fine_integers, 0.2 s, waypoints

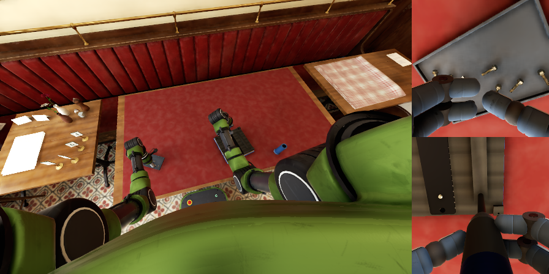R 507 -235 903, 0 1 -100, -26 96 1, 18, tips 0 -17 127, 12 20 130, -12 16 129. L 454 304 793, 16 11 -98, -87 -45 -19, 3, tips 0 10 130, 12 -9 131, -12 -10 131. Base. Camera 90 -12 1738, 43 -10 -89, -23 -97 0
50659,-23503,90315,4175,-31103,-126,1843,0,-1724,12654,1152,2035,12978,-1151,1624,12863,45367,30358,79271,-25310,15379,-1246,254,0,1036,12997,1151,-902,13099,-1152,-954,13072,0,0,0

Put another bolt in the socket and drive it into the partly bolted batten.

50516,-23505,89181,4166,-31108,-152,350,0,38,11604,1152,323,12195,-1151,386,12283,45624,30169,78789,-23967,18286,-899,267,0,975,12995,1152,-906,13126,-1151,-909,13073,0,11,3
